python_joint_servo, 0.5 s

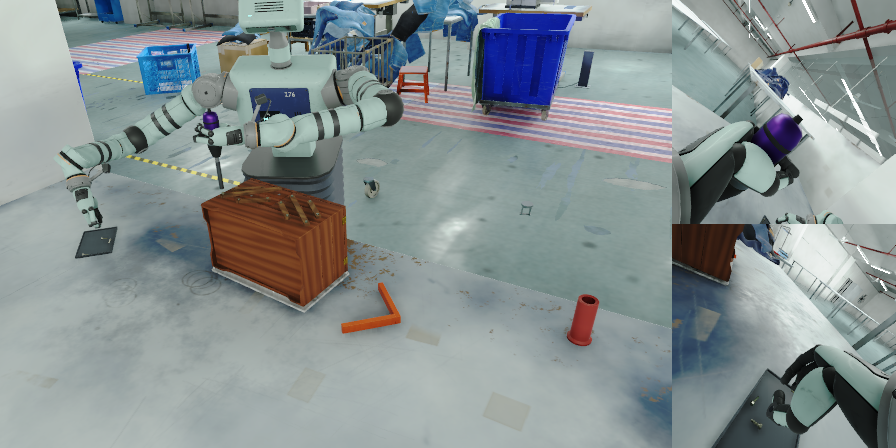R joints 20 60 8 84 108 -83 0, 515 -458 58, -4 21 -98, 93 37 4, 4, tips 15 27 90, 15 51 91, 5 36 62. L joints 96 47 -75 90 32 12 149, 571 -99 366, -33 -94 8, -94 33 3, 0, tips 11 -38 96, 17 -27 98, 5 -37 69. Torso joints 180. Base. Camera 1683 390 750, -86 -13 -49, -13 99 -4
right.servo_j([0.354, 1.049, 0.147, 1.462, 1.887, -1.453, 0.004])
right.gripper.move(0.004)
right.move_thumb(0.015, 0.027, 0.090)
right.move_index(0.015, 0.051, 0.091)
right.move_middle(0.005, 0.036, 0.062)
left.servo_j([1.680, 0.813, -1.315, 1.566, 0.553, 0.211, 2.599])
left.gripper.move(0.000)
left.move_thumb(0.011, -0.038, 0.096)
left.move_index(0.017, -0.027, 0.098)
left.move_middle(0.005, -0.037, 0.069)
torso.move(0.180)
base.move(0.000, 0.000, 0.000)

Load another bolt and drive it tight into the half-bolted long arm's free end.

right.servo_j([0.327, 1.017, 0.154, 1.367, 1.825, -1.423, -0.146])
right.gripper.move(0.005)
right.move_index(0.016, 0.051, 0.091)
left.servo_j([1.684, 0.815, -1.319, 1.567, 0.553, 0.210, 2.601])
left.move_thumb(0.025, -0.053, 0.090)
left.move_index(0.021, -0.009, 0.083)
left.move_middle(0.005, -0.036, 0.062)
